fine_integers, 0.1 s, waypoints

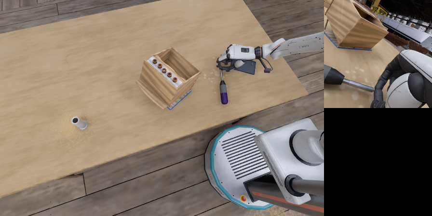R 614 174 12, 10 40 -91, 53 76 38, 0, tips 24 58 154, 27 73 157, 9 62 96, -14 59 85, -30 57 77. Base. Camera 198 706 838, 32 -14 -94, -32 -95 3
61350,17374,1233,-8718,-29271,-6489,0,2439,5837,15375,2661,7347,15674,883,6173,9564,-1406,5874,8537,-3021,5714,7736,0,0,0

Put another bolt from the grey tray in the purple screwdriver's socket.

61346,17404,1204,-8510,-29945,-2655,0,2498,6128,15209,2673,7136,15582,861,6196,9612,-1418,5894,8472,-2991,5755,7712,5,-39,-3
